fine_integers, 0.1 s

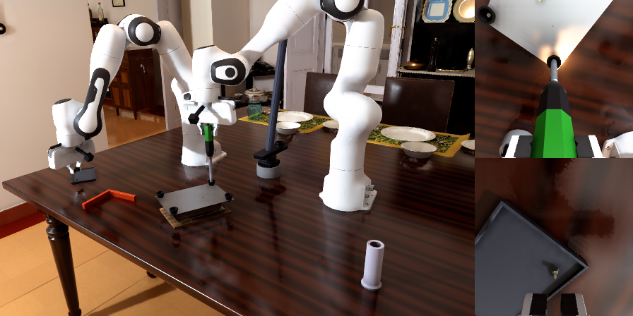R 518 -598 53, 0 0 -100, 98 19 0, 10. L 303 -44 250, 3 1 -100, 23 -97 -1, 28. Camera 1250 854 632, -73 -59 -35, -63 78 -2
51798,-59820,5342,-20007,-24163,-9,978,30274,-4399,25047,-31092,-3589,-415,2807

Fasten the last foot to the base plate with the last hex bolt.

51802,-59819,5042,-20008,-24162,-15,989,30272,-4401,25129,-31091,-3590,-422,0
